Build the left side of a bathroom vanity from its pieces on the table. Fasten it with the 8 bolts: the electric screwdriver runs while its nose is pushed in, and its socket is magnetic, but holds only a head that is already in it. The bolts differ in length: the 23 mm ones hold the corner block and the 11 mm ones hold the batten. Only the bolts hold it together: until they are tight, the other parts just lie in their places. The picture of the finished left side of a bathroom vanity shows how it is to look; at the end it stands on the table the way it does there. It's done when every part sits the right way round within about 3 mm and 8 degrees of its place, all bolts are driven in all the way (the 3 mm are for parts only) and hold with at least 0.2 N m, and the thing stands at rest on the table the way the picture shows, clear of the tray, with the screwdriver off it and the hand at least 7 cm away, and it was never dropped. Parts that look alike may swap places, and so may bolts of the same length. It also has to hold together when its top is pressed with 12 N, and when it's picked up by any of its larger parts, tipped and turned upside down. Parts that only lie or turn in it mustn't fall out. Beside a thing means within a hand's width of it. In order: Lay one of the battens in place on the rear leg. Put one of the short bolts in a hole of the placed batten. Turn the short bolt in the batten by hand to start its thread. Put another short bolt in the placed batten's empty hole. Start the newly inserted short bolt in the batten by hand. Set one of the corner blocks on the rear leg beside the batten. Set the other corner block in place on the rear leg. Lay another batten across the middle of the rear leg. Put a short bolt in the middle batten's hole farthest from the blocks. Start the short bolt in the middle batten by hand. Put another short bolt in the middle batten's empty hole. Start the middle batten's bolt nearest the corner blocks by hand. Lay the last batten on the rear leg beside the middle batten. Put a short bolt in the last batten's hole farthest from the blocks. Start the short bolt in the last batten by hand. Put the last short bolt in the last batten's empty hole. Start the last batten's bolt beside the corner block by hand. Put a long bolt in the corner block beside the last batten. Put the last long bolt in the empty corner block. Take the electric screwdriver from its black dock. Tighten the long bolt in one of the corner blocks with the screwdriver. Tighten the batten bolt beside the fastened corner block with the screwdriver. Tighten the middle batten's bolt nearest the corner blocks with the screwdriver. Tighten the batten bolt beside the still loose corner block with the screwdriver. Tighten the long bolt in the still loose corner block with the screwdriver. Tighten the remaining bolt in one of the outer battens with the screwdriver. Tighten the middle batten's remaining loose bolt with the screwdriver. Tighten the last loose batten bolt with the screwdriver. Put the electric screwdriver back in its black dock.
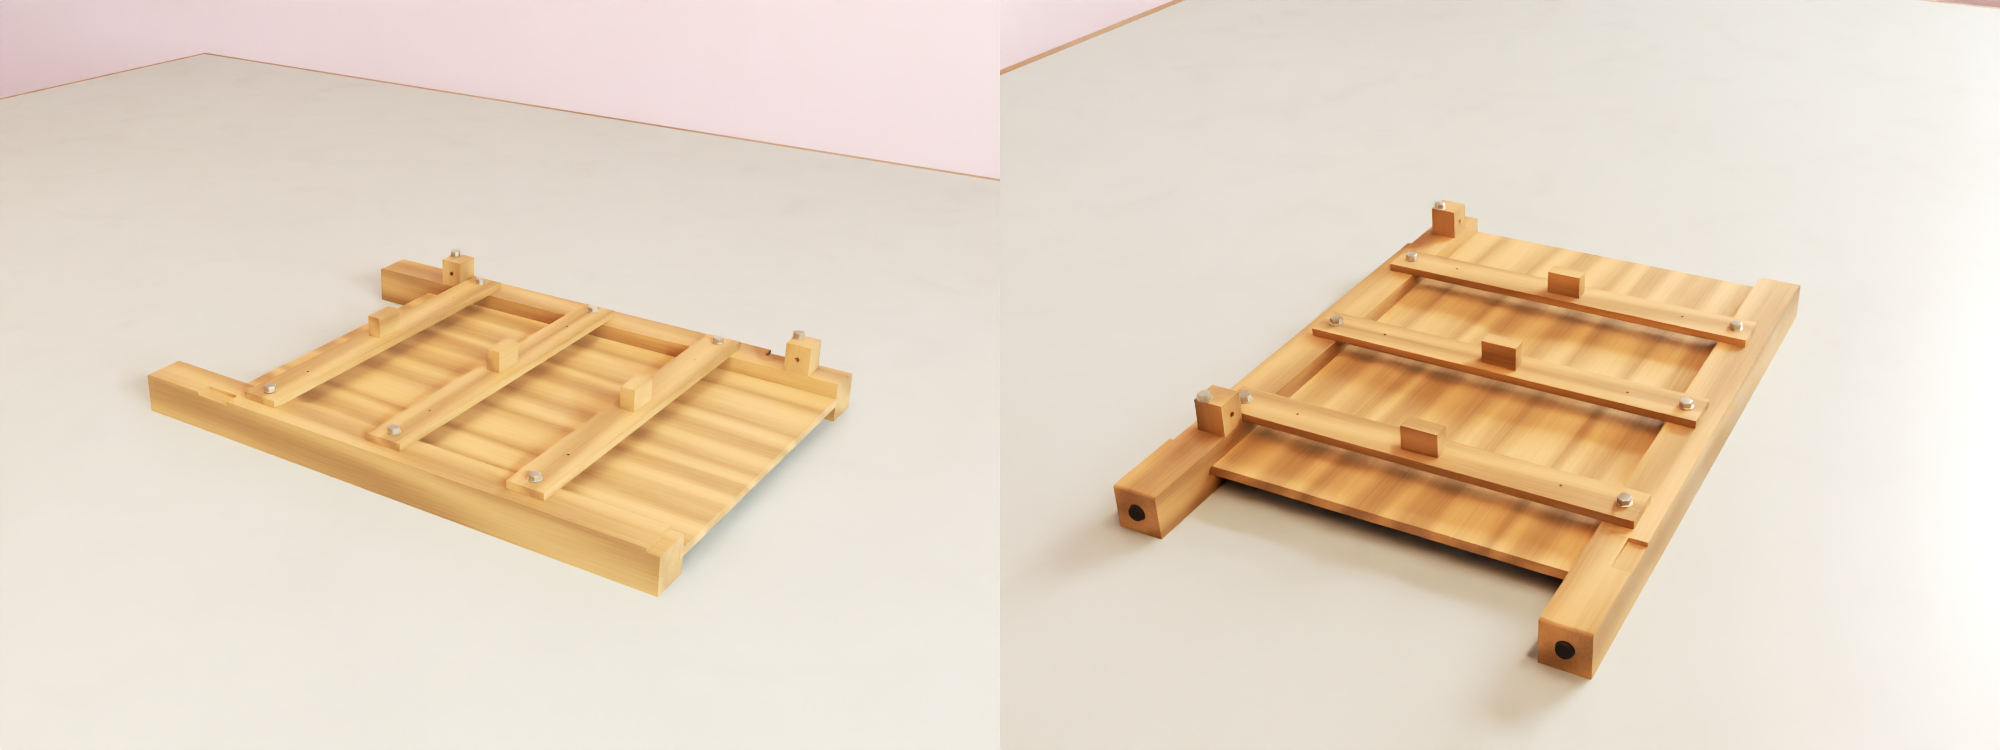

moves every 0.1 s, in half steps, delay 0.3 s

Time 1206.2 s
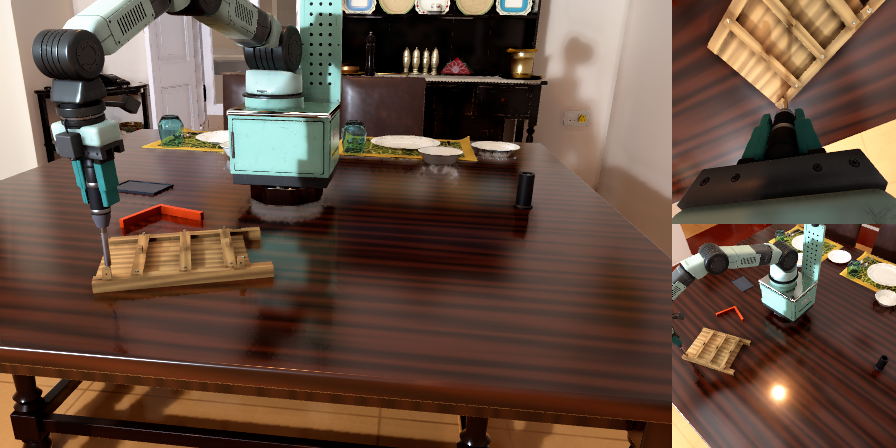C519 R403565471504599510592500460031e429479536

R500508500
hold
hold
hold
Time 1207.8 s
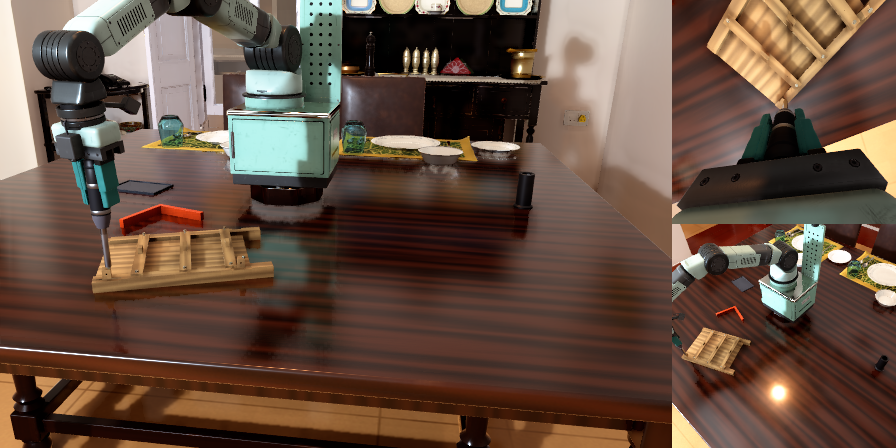C519 R403566471504599510592500460031e429479536

hold
hold
hold
hold
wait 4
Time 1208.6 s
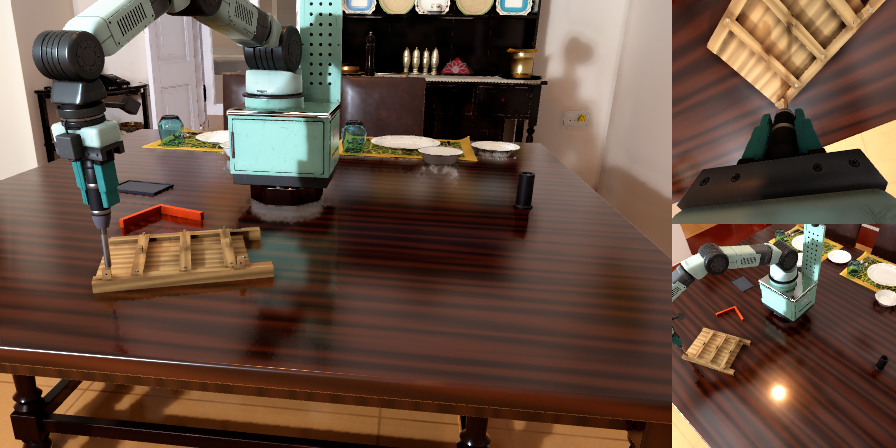C519 R403566471504599510592500460031e429479536

hold
hold
hold
hold
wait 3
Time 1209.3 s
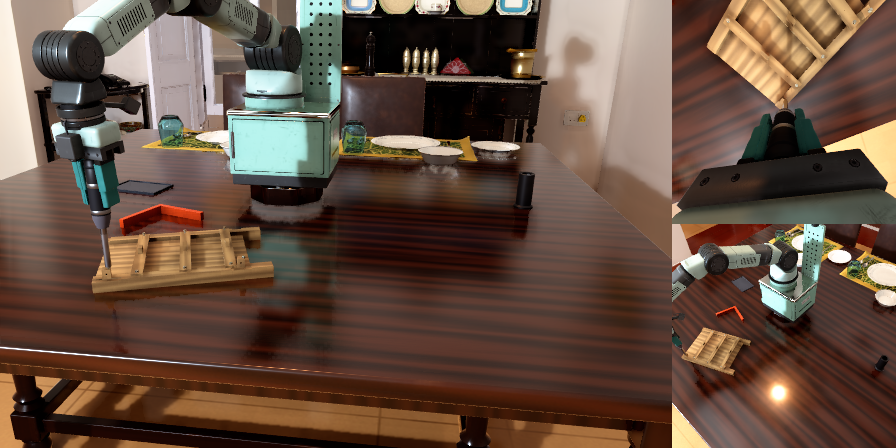C519 R403566471504599510592500460031e429479536

hold
hold
hold
hold
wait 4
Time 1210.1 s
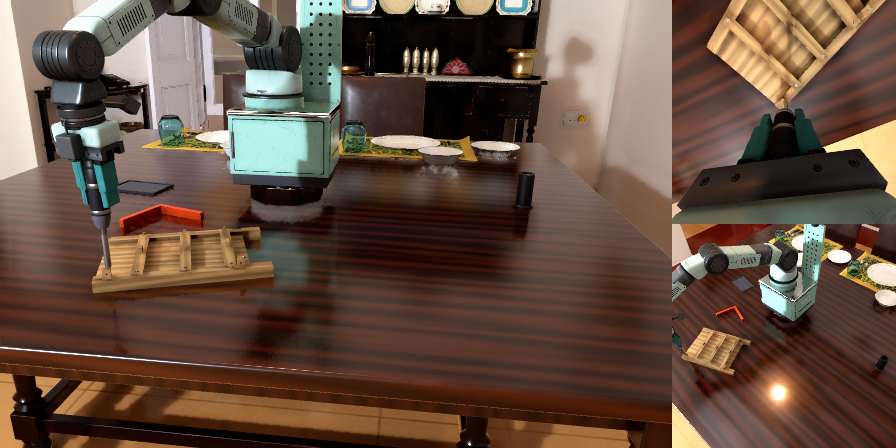C519 R403566471504599510592500460031e429479536

hold
hold
hold
hold
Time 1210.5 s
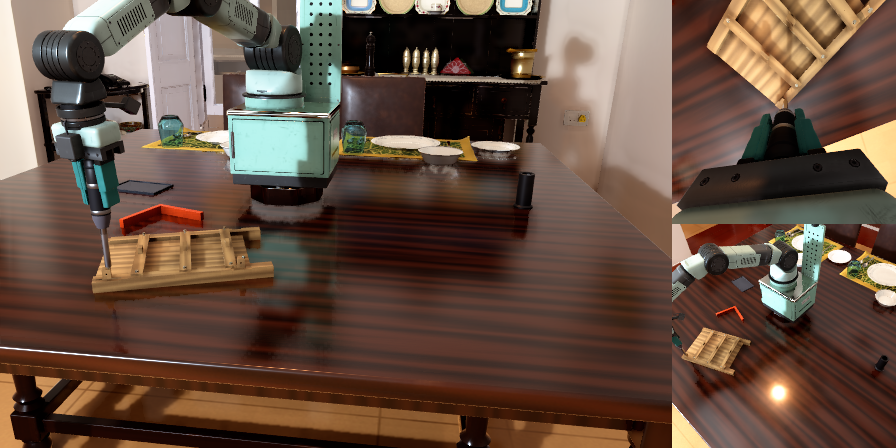C519 R403566471504599510592500460031e429479536

hold
hold
hold
hold
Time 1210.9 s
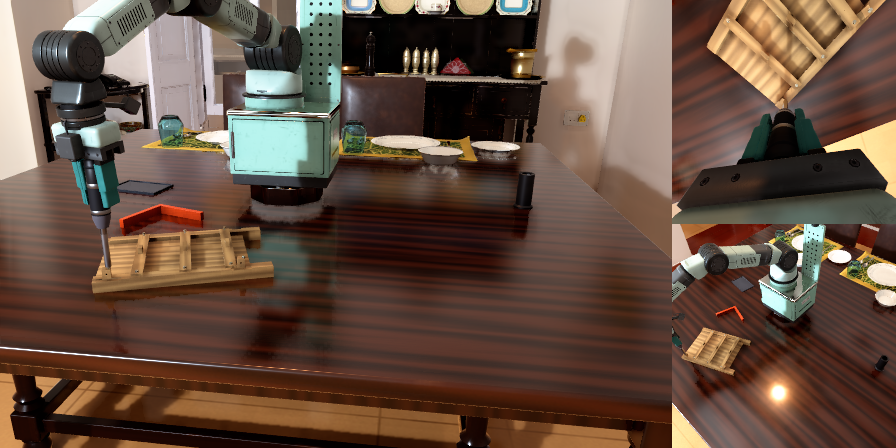C519 R403566471504599510592500460031e429479536

hold
hold
hold
hold
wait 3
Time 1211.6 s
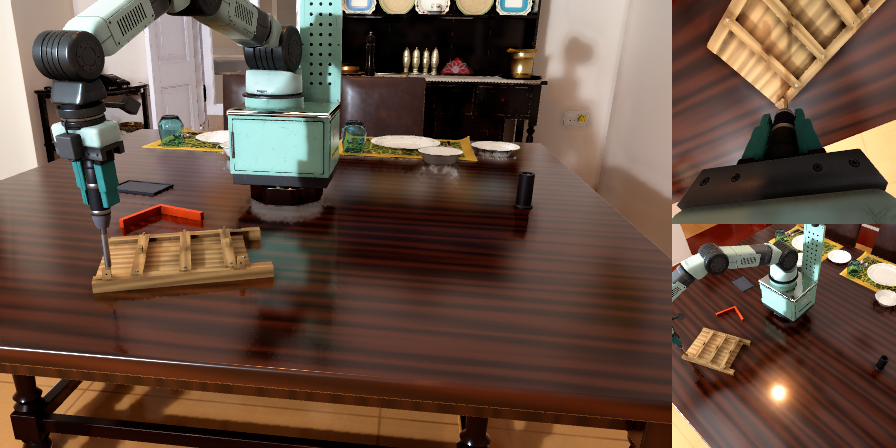C519 R403566471504599510592500460031e429479536

hold
hold
hold
hold
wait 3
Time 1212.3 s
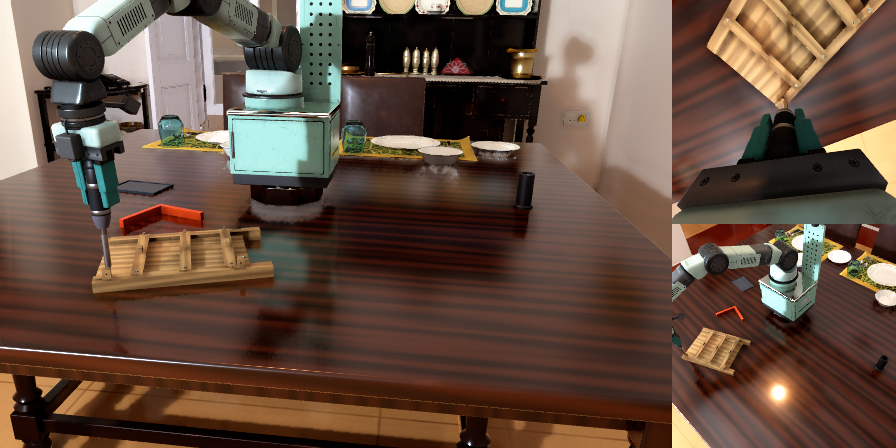C519 R403566471504599510592500460031e429479536

hold
hold
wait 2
R502508501
R502510501
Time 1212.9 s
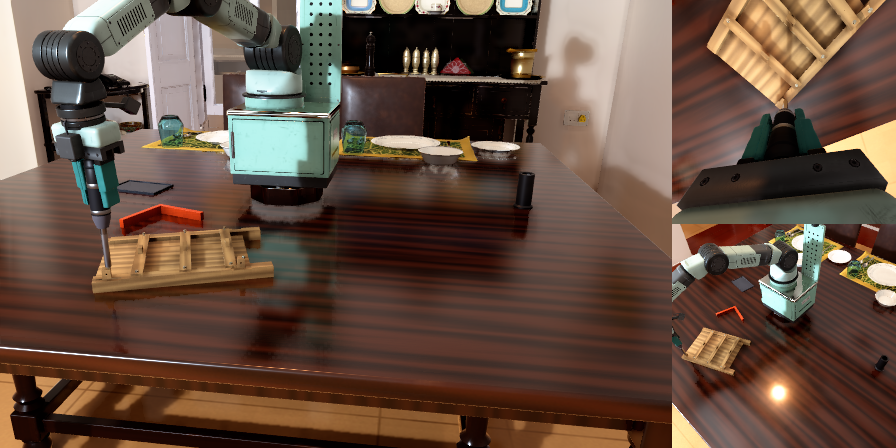C519 R403566471504599510592500460031e429479536

R500512500
R500512500
R502512501
R502512501
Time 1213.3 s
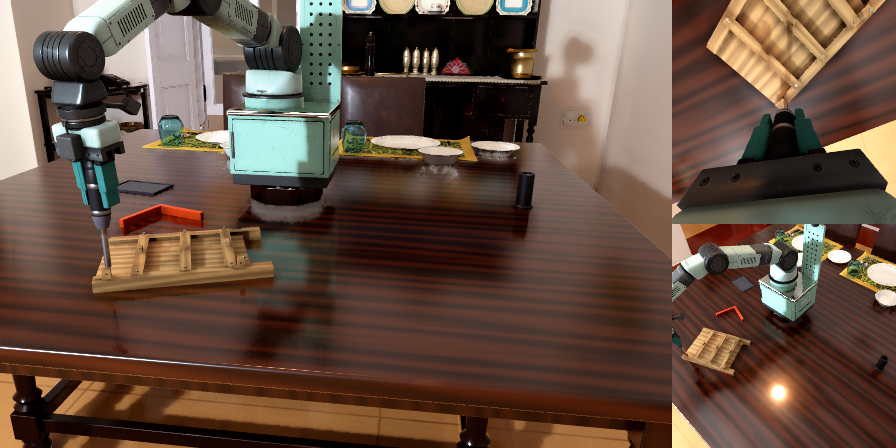C519 R403566471504599510592500460031e429480536

hold
hold
R499512502
hold
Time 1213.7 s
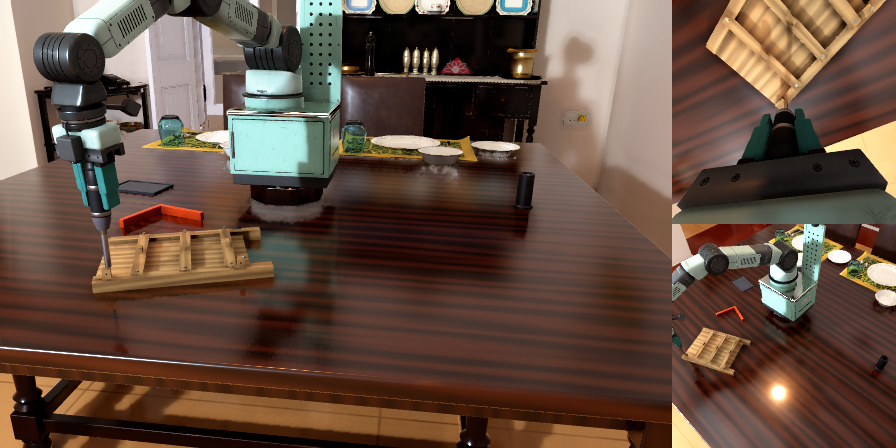C519 R403566471504599510592500460031e429480536

hold
R502512501
hold
hold
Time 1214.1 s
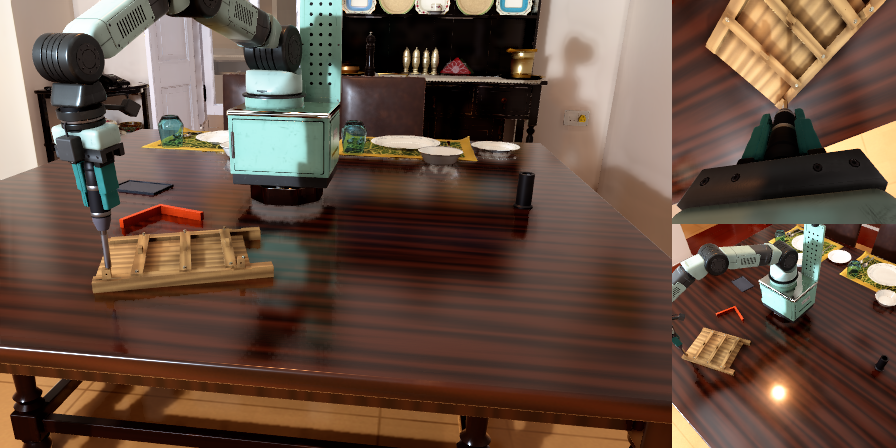C519 R403566471504599510592500460031e429480536

hold
hold
R502512501
hold
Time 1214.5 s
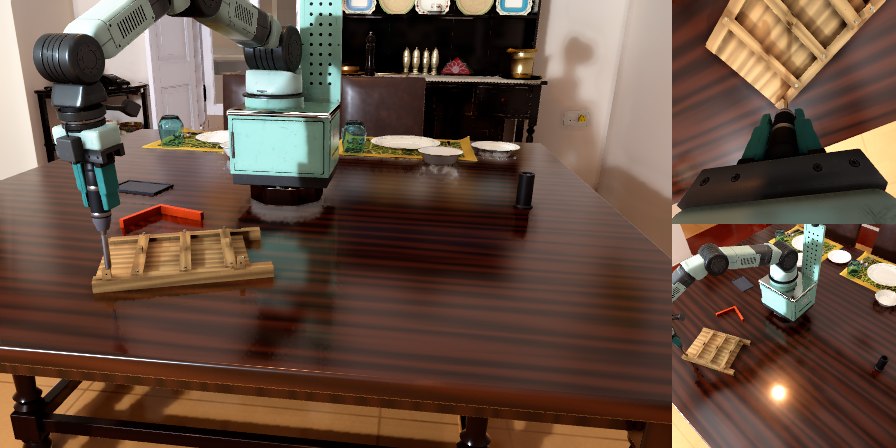C519 R403567471504599510592500460031e429480536

hold
R500512500
hold
hold
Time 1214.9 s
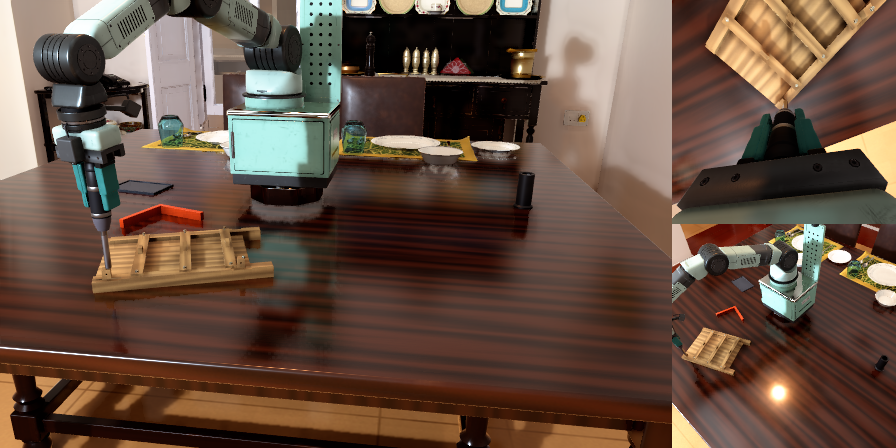C519 R403567471504599510592500460031e429480536

R501512503
hold
hold
hold
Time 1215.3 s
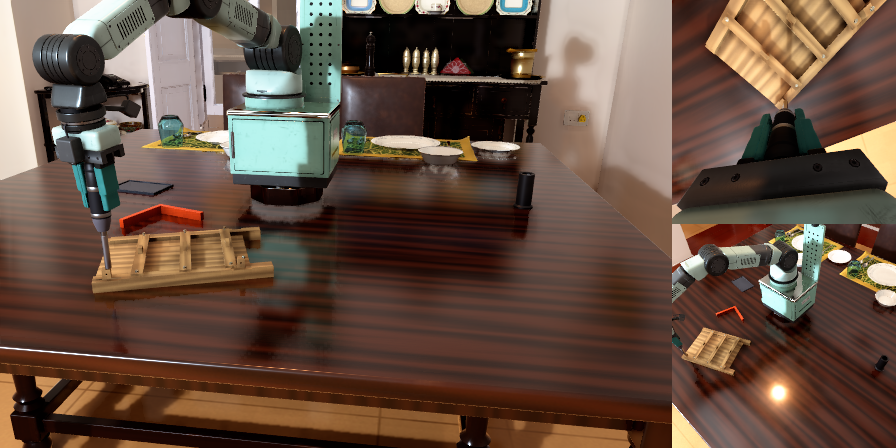C519 R403567470504599511592500460031e429480536

R500512500
hold
R502512501
hold
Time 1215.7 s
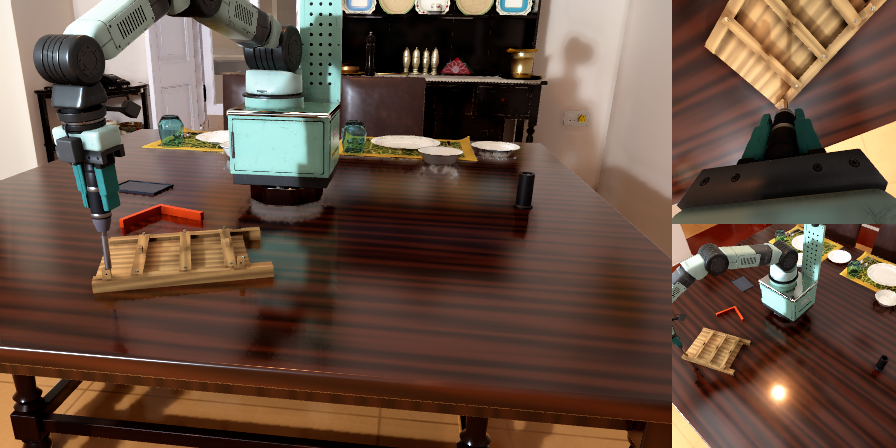C519 R403567471504599510592500460031e429480536

hold
hold
hold
hold
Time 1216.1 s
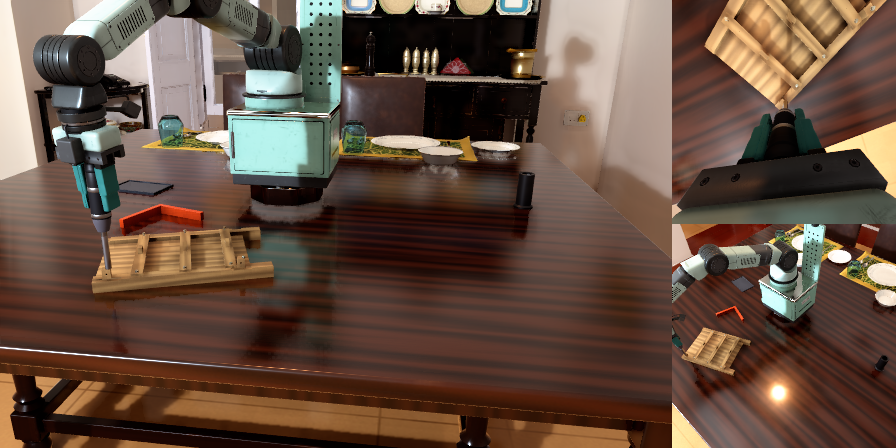C519 R403567470504599510592501460031e429480535

R502512501
hold
hold
hold
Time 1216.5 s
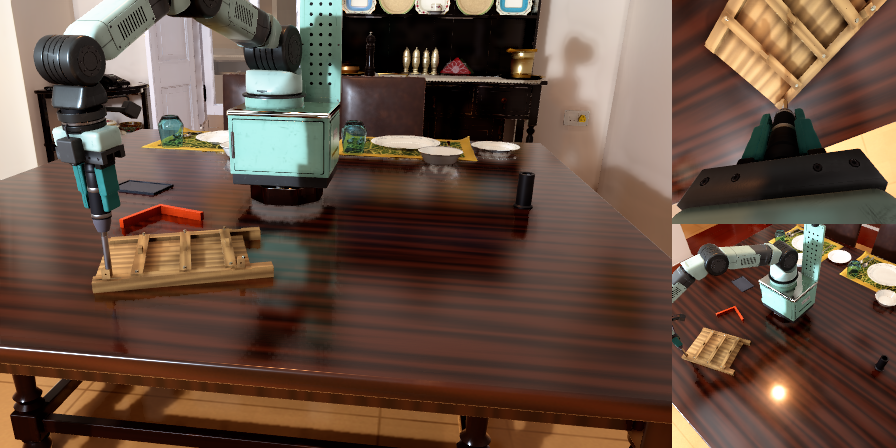C519 R403567470504599510592500460031e429480536

hold
hold
hold
hold
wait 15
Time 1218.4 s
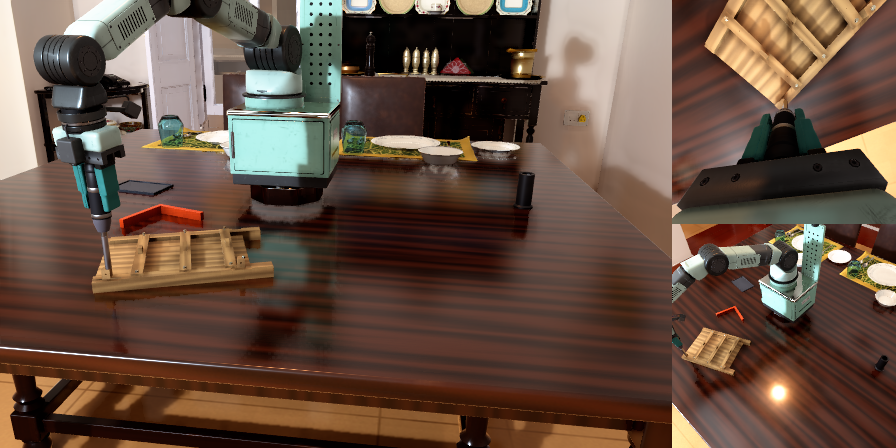C519 R403567470504599510592500460031e429480536

hold
hold
hold
hold
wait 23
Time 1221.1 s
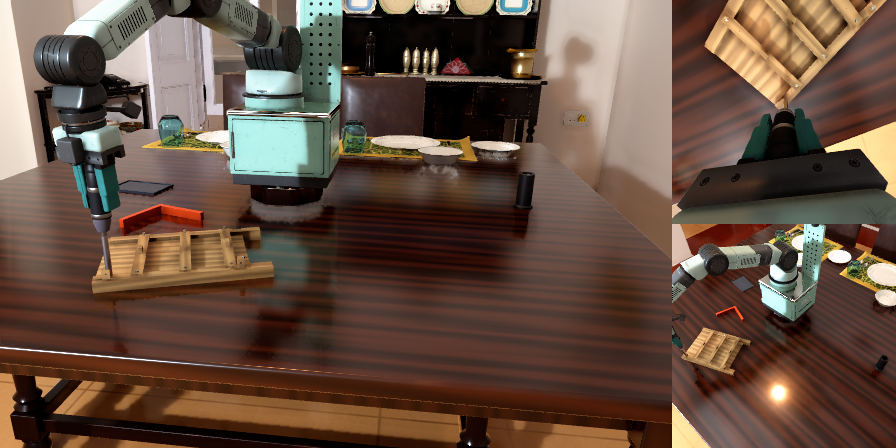C519 R403567470504599510592500460031e429480536

hold
hold
hold
hold
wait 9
